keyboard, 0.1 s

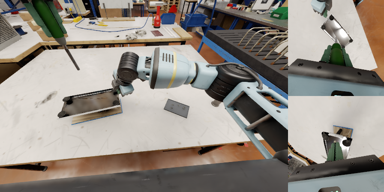R -127 363 345, -38 88 30, 44 45 -77, 2. L -270 91 340, 0 100 0, -66 0 -75, 31. Base. Camera 533, 0 76 65, 100 0 0

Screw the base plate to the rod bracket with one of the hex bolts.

R> d8 r1 s4 i4 q4 l2 x2 L> d19 r3 x30
